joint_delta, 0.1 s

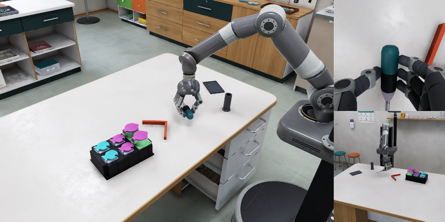R joints -27 39 -10 92 -3 62 -59, 596 224 82, -8 7 -99, 61 80 1, 30, tips 0 -27 175, 30 25 178, 0 25 178, -30 26 177. Torso joints 680. Base. Camera -129 1197 915, 55 -61 -57, -74 -67 1

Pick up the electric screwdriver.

R511516518426511605509485t500523492i500487496m500486495r500487495 B500500500
